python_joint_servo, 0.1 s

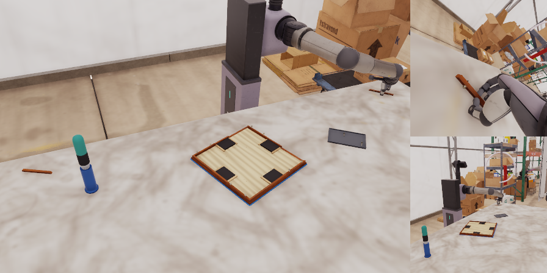R joints 86 78 72 82 -54 -44 -60, 492 -361 -6, 1 2 -100, 72 69 1, 0, tips 15 30 89, 15 49 90, 6 36 55, -8 34 49. Torso joints 673. Base. Camera -857 -1492 914, 27 74 -61, 94 -35 0
arm.servo_j([1.505, 1.363, 1.264, 1.429, -0.934, -0.765, -1.046])
arm.gripper.move(0.000)
arm.move_thumb(0.015, 0.030, 0.089)
arm.move_index(0.015, 0.049, 0.090)
arm.move_middle(0.006, 0.036, 0.055)
arm.move_ring(-0.008, 0.034, 0.049)
torso.move(0.673)
base.move(0.000, 0.000, 0.000)

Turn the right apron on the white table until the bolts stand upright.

arm.servo_j([1.500, 1.360, 1.261, 1.427, -0.932, -0.763, -1.051])
arm.move_thumb(0.015, 0.034, 0.088)
arm.move_index(0.016, 0.045, 0.089)
arm.move_middle(0.006, 0.037, 0.053)
arm.move_ring(-0.008, 0.035, 0.047)
